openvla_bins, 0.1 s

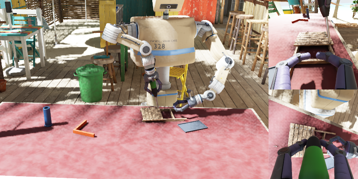R 126 12 1781, 21 78 59, 94 -32 9, 28, tips 0 -22 145, 0 22 146. L 243 117 1789, -94 34 6, -7 -37 93, 12, tips 0 15 130, 0 -14 130. Base. Camera 828, 0 -93 -37

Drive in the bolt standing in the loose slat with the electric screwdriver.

128 127 127 130 128 128 27 128 128 128 128 128 128 128 128 128 128 128 128 25 128 128 128 128 128 128 128 128 128
